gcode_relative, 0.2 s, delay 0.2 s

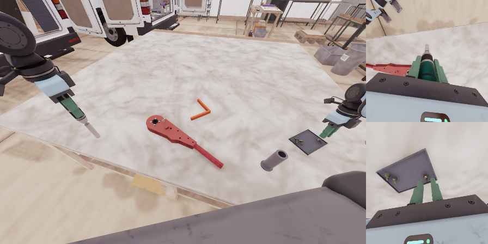R 406 -728 51, -18 -1 -98, 7 -100 0, 19. L 541 279 247, 0 0 -100, 74 68 0, 30. Base. Head -10 49. Camera 200 -14 521, 64 -11 -76, -17 -98 0

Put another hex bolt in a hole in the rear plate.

T2 G91 G1 X0.0 Y0.0 Z0.0 A0.0 B0.0 C0.0 S0.0
